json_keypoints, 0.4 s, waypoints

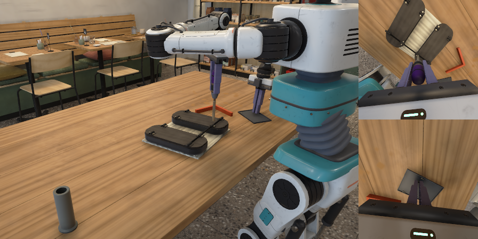R 435 -182 23, -1 14 -99, -99 -11 -1, 6. L 377 141 205, 0 1 -100, 94 -35 0, 32. Base. Camera -483 880 565, 76 -51 -40, -55 -83 0
{"right": {"points": [435.8, -199.8, 141.7, 447.7, -181.1, 23.1, 422.0, -183.8, 22.9]}, "left": {"points": [376.5, 139.9, 325.4, 400.9, 131.5, 205.4, 352.2, 149.5, 205.5]}, "base": [0.0, 0.0, 0.000]}

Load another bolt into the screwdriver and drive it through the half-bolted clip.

{"right": {"points": [444.6, -184.2, 135.8, 463.5, -164.7, 17.2, 423.8, -169.0, 16.9]}, "left": {"points": [376.4, 140.0, 326.3, 385.8, 137.0, 206.3, 367.1, 144.0, 206.3]}}
